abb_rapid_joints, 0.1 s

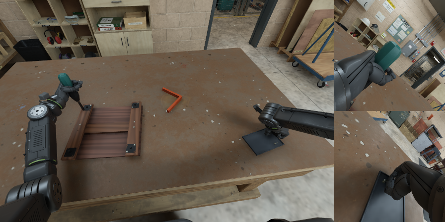R joints 74 71 -108 90 48 -75 126, 439 -523 2, 0 0 -100, 3 -100 0, 0, tips 15 35 89, 16 45 91, 6 37 56, -9 35 49, -18 34 45. L joints 33 18 10 61 96 -41 3, 700 296 185, 50 -87 -1, -86 -50 -9, 0, tips 12 -37 97, 18 -23 95, 6 -33 65, -8 -32 64, -19 -31 62. Torso joints 689. Base. Camera 128 -11 596, 65 -8 -75, -12 -99 0
T_ROB_R: MoveAbsJ [73.6,70.7,-108.4,90.2,47.8,-74.6,125.8], vmax, fine, tool0;
T_ROB_R: g_MoveTo 0.0;
T_ROB_R: Set_thumb [14.8,34.6,89.4];
T_ROB_R: Set_index [15.8,45.0,90.8];
T_ROB_R: Set_middle [5.6,36.7,55.8];
T_ROB_R: Set_ring [-8.7,35.0,49.4];
T_ROB_R: Set_little [-18.1,34.1,45.2];
T_ROB_L: MoveAbsJ [32.7,17.9,10.3,60.9,95.5,-40.6,2.6], vmax, fine, tool0;
T_ROB_L: g_MoveTo 0.0;
T_ROB_L: Set_thumb [11.5,-37.4,96.7];
T_ROB_L: Set_index [17.9,-23.0,94.8];
T_ROB_L: Set_middle [5.6,-33.3,64.5];
T_ROB_L: Set_ring [-8.3,-32.0,63.6];
T_ROB_L: Set_little [-18.9,-31.2,62.5];
Set_torso [688.9];
Set_base [0.0,0.0,0.0];

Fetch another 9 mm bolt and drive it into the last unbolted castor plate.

T_ROB_R: MoveAbsJ [73.6,70.5,-108.4,90.0,47.8,-74.7,125.8], vmax, fine, tool0;
T_ROB_R: Set_thumb [14.5,35.7,88.7];
T_ROB_R: Set_index [15.8,43.6,90.3];
T_ROB_R: Set_middle [5.5,36.7,55.8];
T_ROB_R: Set_ring [-8.9,35.2,49.2];
T_ROB_R: Set_little [-17.7,33.3,45.9];
T_ROB_L: MoveAbsJ [32.7,17.4,11.0,59.8,96.5,-41.1,1.2], vmax, fine, tool0;
T_ROB_L: Set_thumb [22.4,-56.2,87.8];
T_ROB_L: Set_index [21.7,-4.7,77.5];
T_ROB_L: Set_middle [5.8,-34.2,59.0];
T_ROB_L: Set_ring [-8.7,-33.9,55.0];
T_ROB_L: Set_little [-18.0,-33.2,50.2];
Set_base [0.0,-0.1,0.0];
